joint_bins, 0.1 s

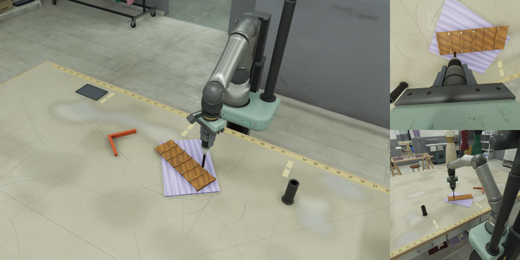R joints -22 27 -17 88 6 67 27, 573 83 188, -2 -4 -100, -37 -93 5, 36. Torso joints 406. Base. Camera 1443 443 1030, -69 -33 -65, -47 88 5

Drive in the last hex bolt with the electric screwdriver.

128 128 128 129 129 127 128 0 128 128 128 128
